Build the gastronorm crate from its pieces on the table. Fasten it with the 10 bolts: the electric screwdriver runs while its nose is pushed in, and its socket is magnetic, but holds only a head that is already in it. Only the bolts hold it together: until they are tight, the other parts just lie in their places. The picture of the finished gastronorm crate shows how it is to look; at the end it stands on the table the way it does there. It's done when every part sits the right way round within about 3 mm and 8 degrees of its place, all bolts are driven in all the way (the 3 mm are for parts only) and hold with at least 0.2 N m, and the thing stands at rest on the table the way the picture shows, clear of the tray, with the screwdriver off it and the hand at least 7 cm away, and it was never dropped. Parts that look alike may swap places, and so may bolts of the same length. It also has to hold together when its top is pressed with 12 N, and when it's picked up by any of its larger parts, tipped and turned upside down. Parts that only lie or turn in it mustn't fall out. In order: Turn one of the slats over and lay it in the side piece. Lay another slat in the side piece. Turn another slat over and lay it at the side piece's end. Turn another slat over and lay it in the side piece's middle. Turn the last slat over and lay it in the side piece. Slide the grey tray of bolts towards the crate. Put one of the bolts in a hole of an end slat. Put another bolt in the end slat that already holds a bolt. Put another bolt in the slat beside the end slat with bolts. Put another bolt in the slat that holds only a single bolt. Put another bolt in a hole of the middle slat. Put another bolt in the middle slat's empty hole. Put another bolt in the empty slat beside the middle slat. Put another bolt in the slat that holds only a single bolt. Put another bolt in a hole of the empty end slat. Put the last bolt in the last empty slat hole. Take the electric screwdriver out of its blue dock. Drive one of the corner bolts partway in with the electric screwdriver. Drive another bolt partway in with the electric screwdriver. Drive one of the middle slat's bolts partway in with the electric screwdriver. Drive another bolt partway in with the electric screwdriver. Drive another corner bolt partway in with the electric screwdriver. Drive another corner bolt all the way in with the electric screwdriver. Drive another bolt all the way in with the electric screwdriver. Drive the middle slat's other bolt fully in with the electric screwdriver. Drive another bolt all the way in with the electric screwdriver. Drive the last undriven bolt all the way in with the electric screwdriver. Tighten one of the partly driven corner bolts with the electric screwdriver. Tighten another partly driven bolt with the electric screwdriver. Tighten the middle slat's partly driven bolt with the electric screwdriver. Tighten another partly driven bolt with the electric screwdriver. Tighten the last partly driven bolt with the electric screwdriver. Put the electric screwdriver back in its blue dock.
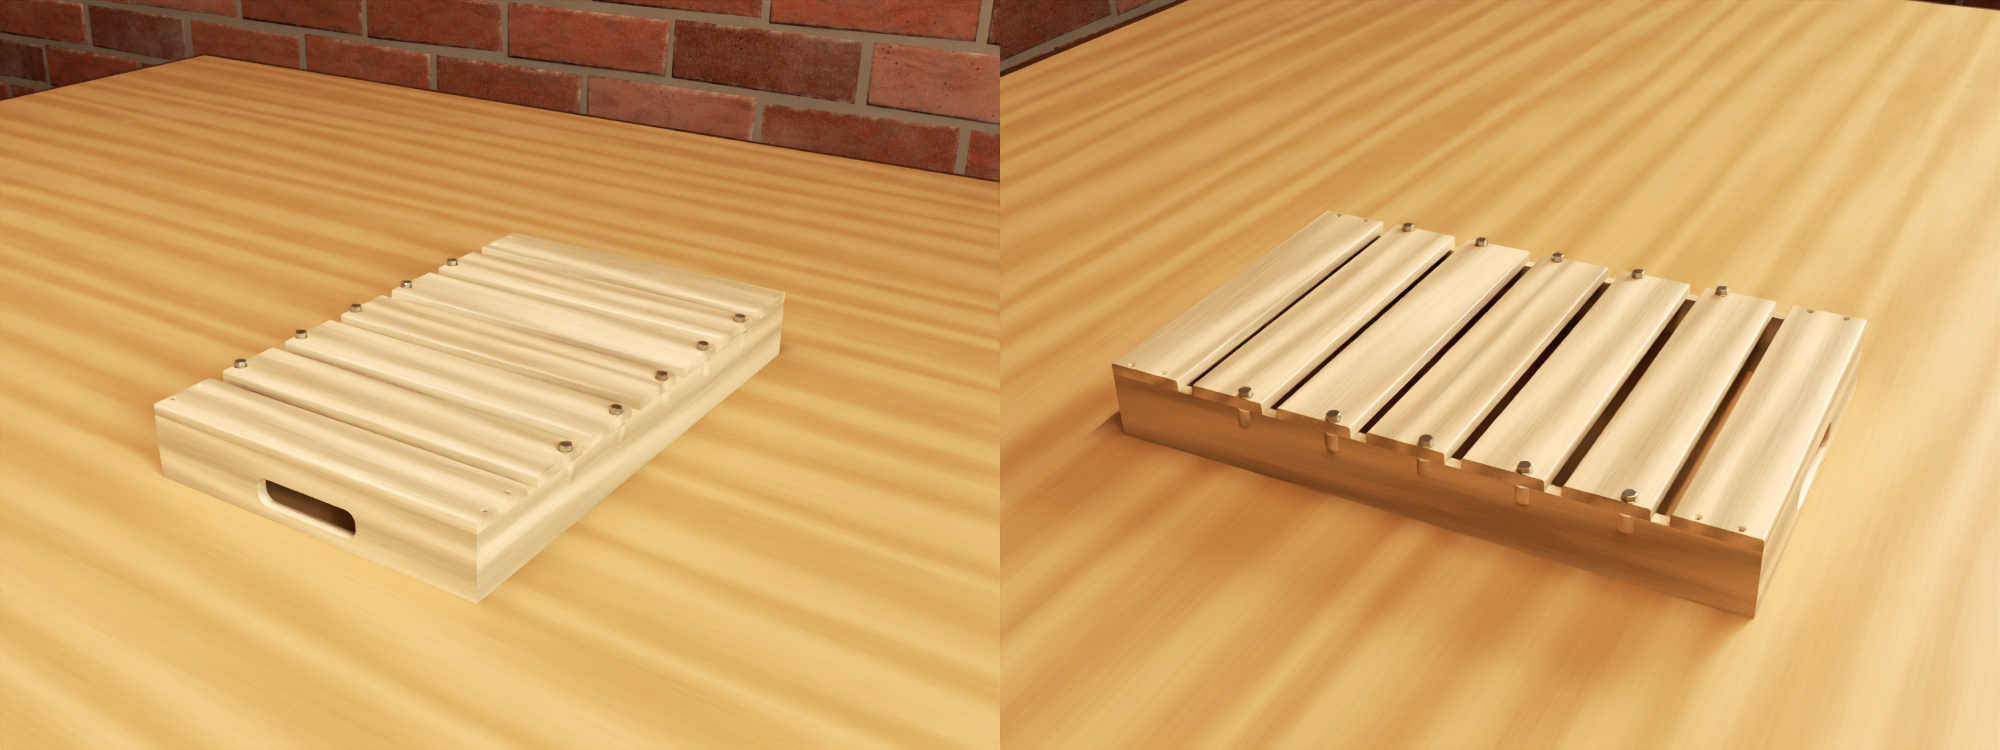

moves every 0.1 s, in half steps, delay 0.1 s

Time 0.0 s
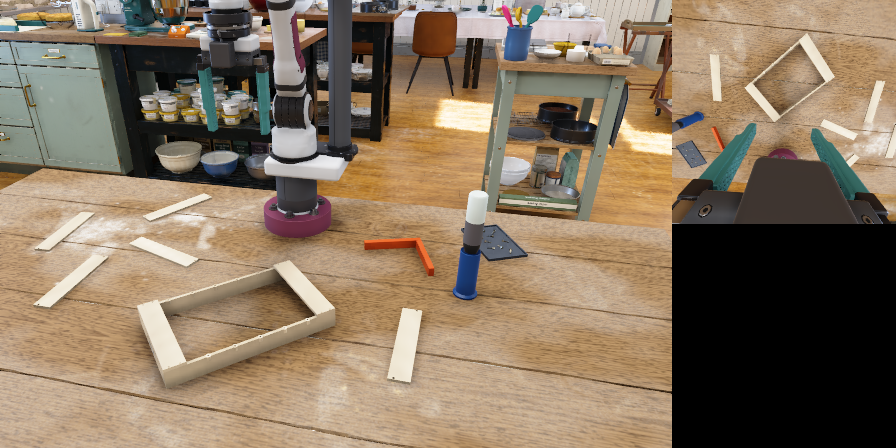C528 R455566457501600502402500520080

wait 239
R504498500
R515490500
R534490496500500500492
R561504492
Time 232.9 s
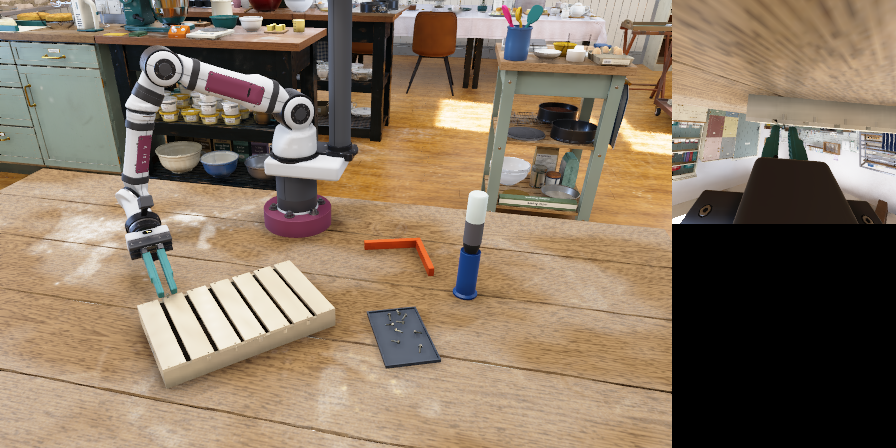C528 R420638444546538420586502551012

R504484500
R514472497505498504500
R544468492516492515500
R572470487525486525500
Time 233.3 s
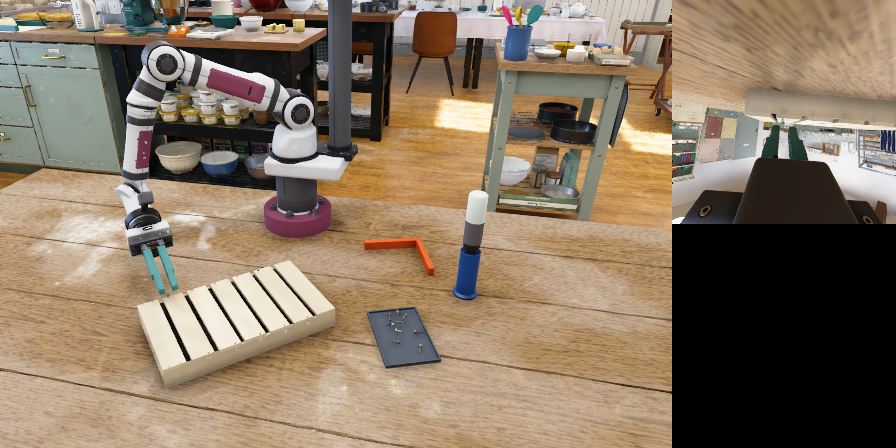C528 R421635444547540421586502551012

R595478484527486530500
R604486481527486530500
R609494479527486525500
R608498478525486525500
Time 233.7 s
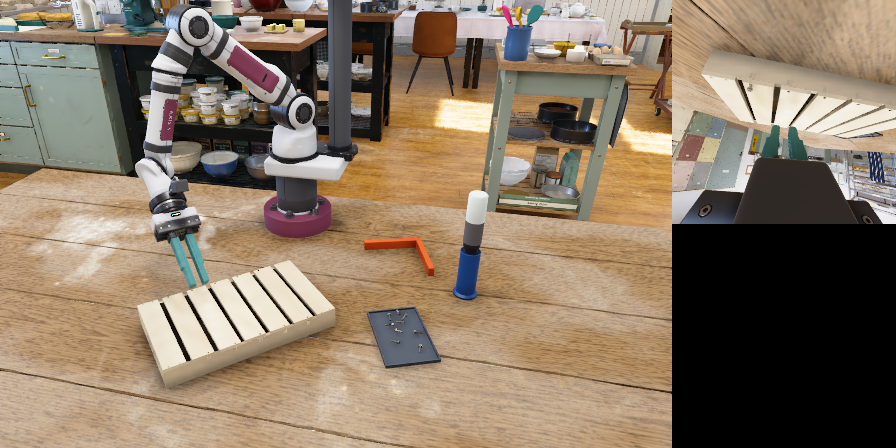C528 R440631440543562435580508560012

R609500479523486524500
R607498480524488522500
R603498478522488521500
R597500478520488521500
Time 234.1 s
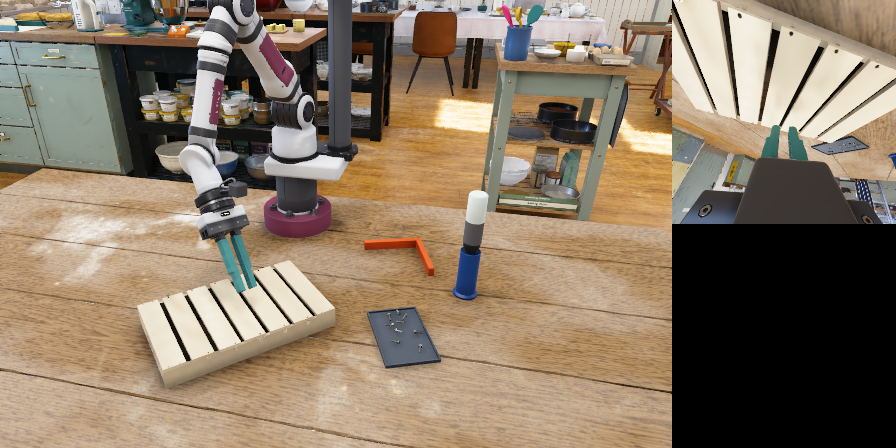C528 R462632436536580451573509568012

R585502480517490517500
R576504482516492515500
R569504482515492512500
R569506484515492512500
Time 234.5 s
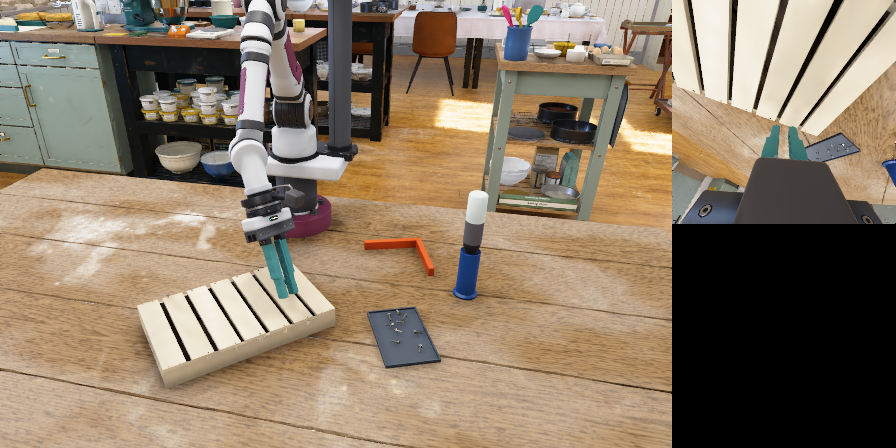C528 R480633432527590465566509574012

R570506485514492514500
R575508484516492515500
R585512482519492518500
R594518479522490521500
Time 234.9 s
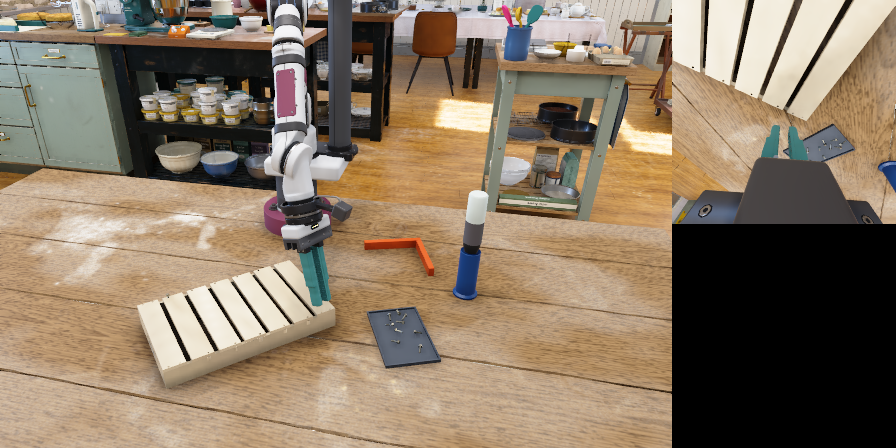C528 R495635430519595476561508579012

R599522477523488524500
R599526479523488524500
R590532484523488524500
R578538488522488521500
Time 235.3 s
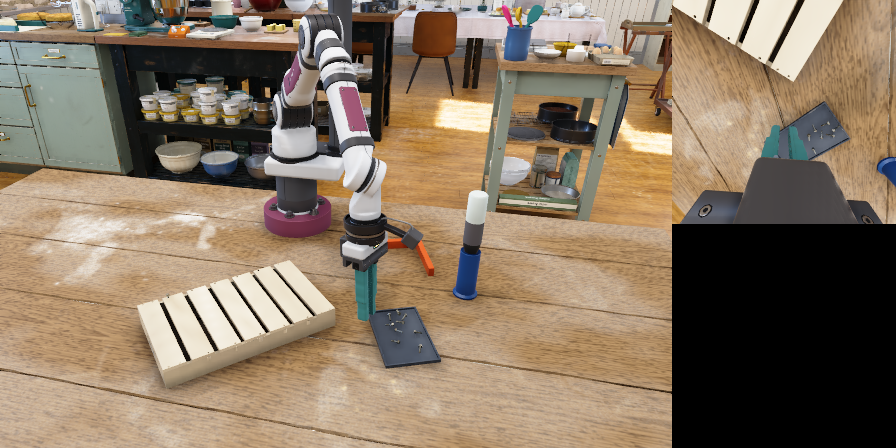C528 R515640426503600494553504585012

R556542490517492517500
R533542492509494510500
R515536495
R503528497501498498500
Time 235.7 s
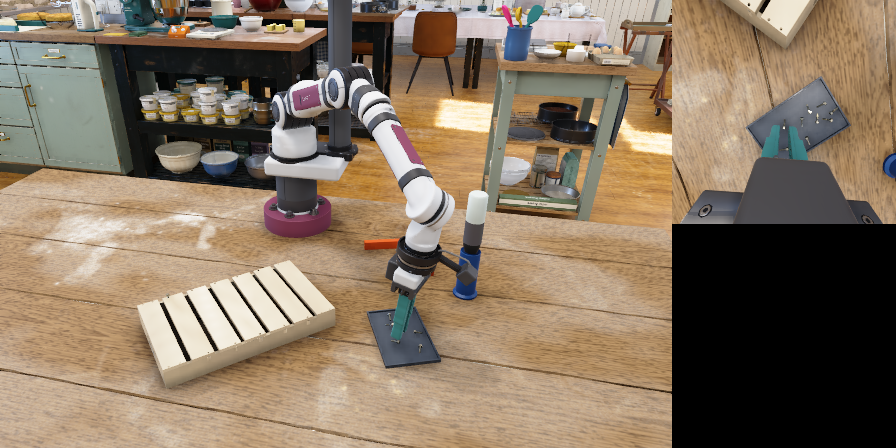C528 R526649424489599506547500588012

R499520497501500498500
R501514498
hold
hold
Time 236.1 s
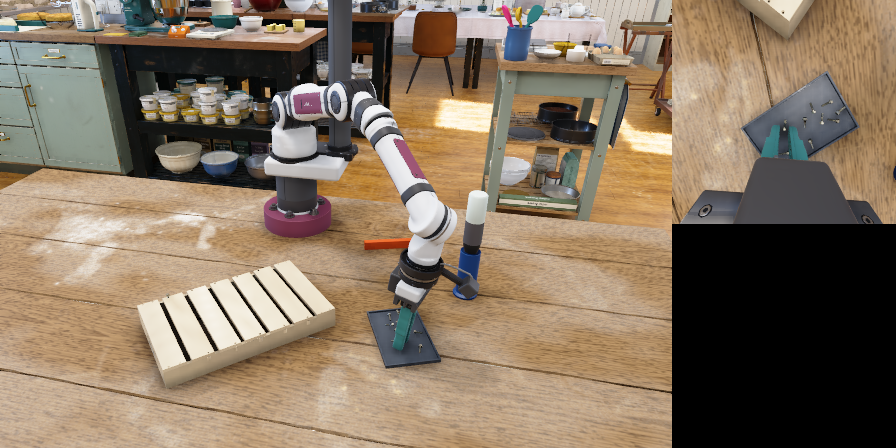C528 R527653424489599507547499588012

R500502500
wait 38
R500502500500500500497
hold
hold
hold
hold
hold
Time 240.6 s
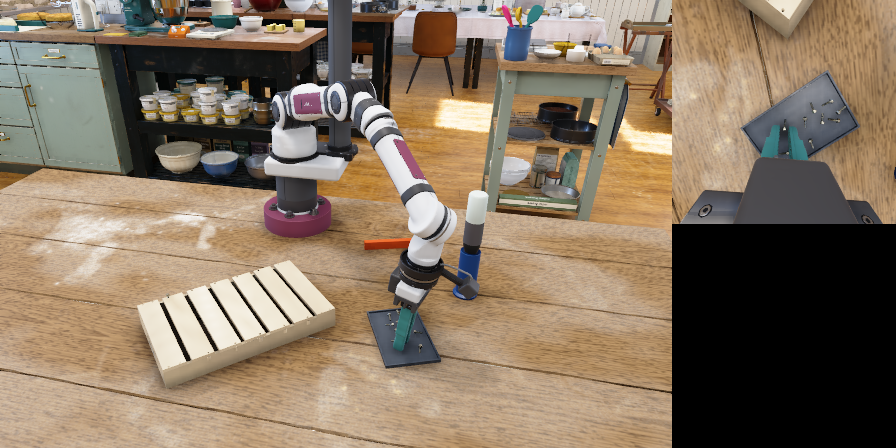C528 R527653424490599507547499588011

R500502500500500500491
hold
hold
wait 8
R498488499
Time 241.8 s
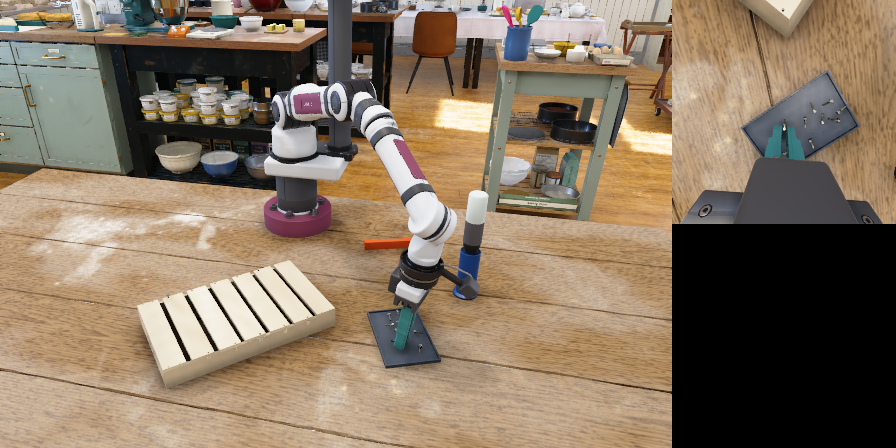C528 R527653424490599506547499588006

R496470499499500497500
R480452496494500489500
R459444495486500475500
R435444490480500464500
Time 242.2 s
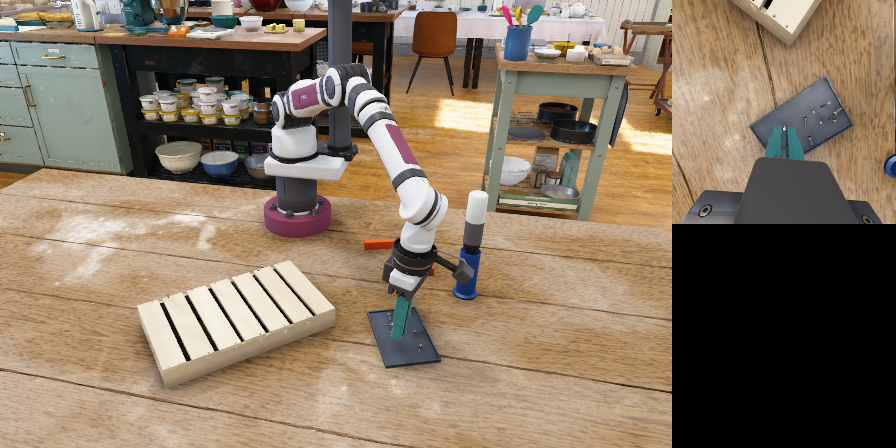C528 R524646423495600503547500588006

R417448487479500461500
R409456486478500463500
R408466488480500464500
R410474484481500467500
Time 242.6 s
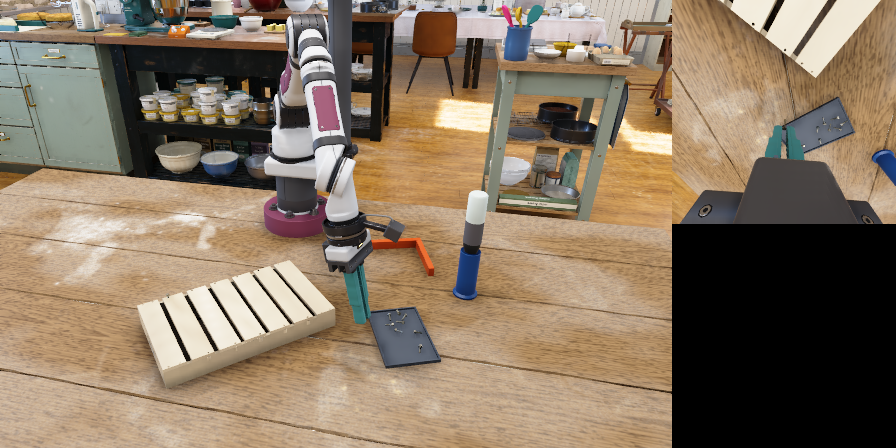C528 R508635420523596486547502588006

R413480481482500469500
R413484481482500469500
R412486483480500469500
R408490483479500466500
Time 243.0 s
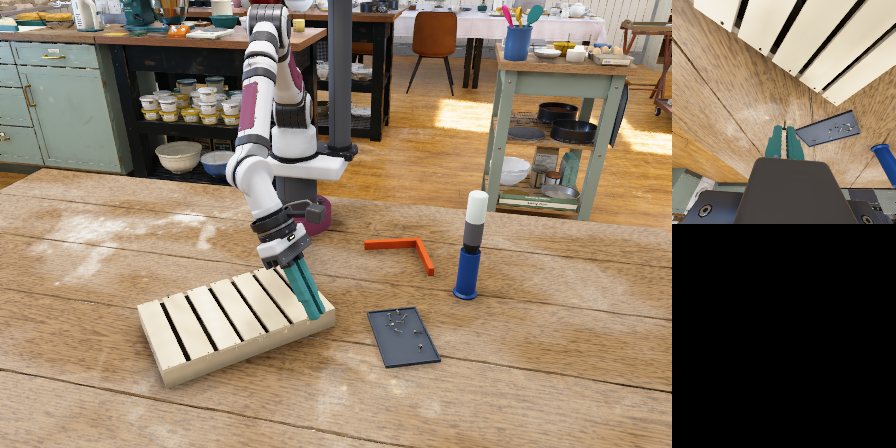C528 R490630416544586474548502588006

R403492483477500465500
R398496479476500463500
R396498476477500461500
R397506477476500458500
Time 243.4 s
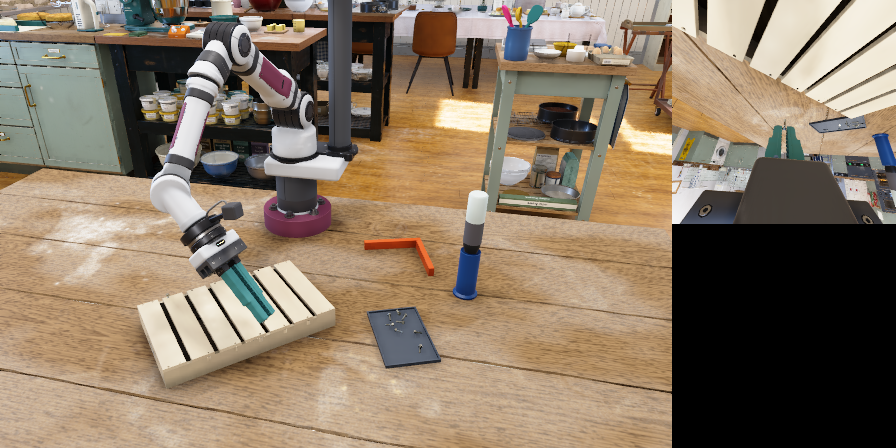C528 R469627412565566461549503587006

R403514479474500457500
R423522483475502464500
R447530488481502473500
R472530493490502483500
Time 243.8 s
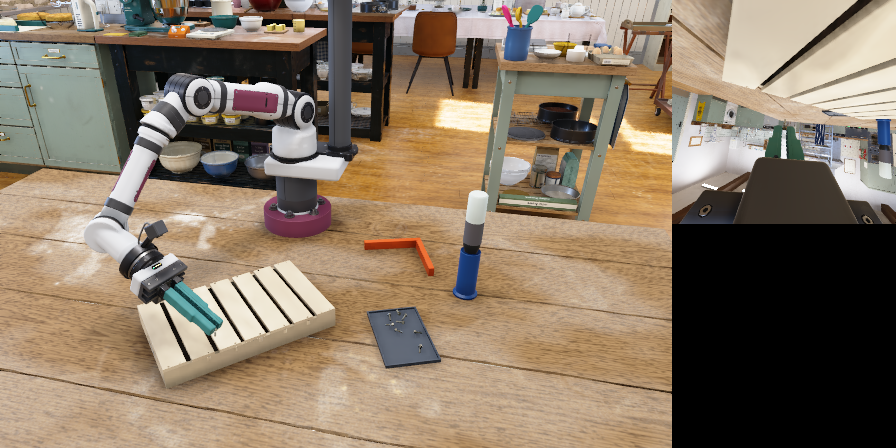C528 R451629409579539452550505587006

R490528498
R500522500
R503516499
hold
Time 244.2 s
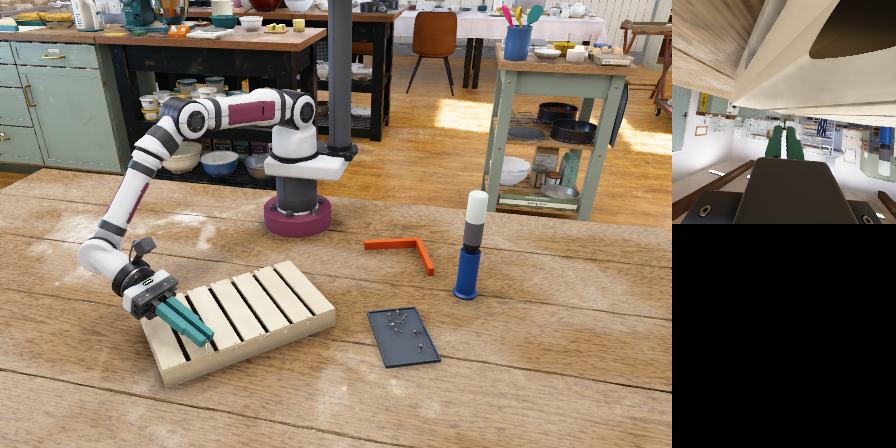C528 R448634408581533451551505586006

hold
R500500500
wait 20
R500504500
R498506499
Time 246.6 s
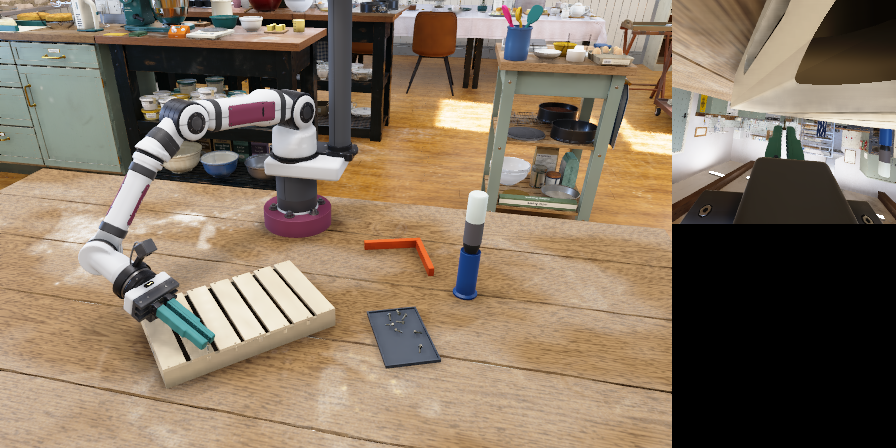C528 R448634408581533451551505586006

R498508499
R500508500
R500506500
hold
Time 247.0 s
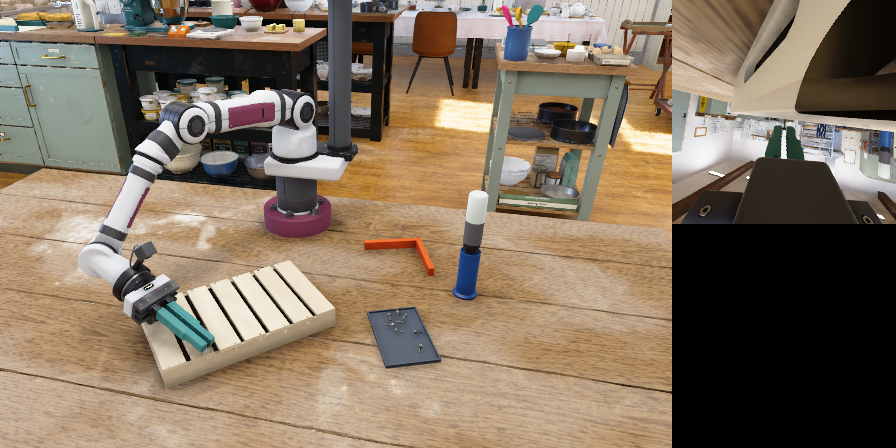C528 R448636408581533451551505586006

hold
hold
hold
hold
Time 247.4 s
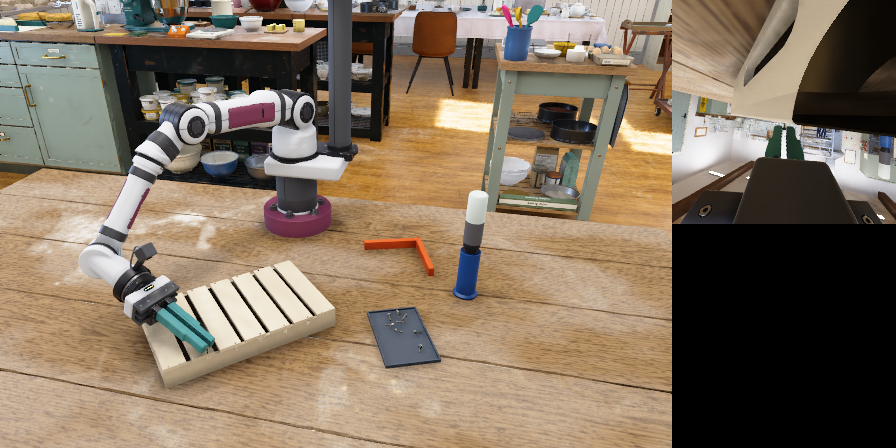C528 R448636408581533451551505586006

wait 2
R500504500
R499508502
R499508502
R500506500
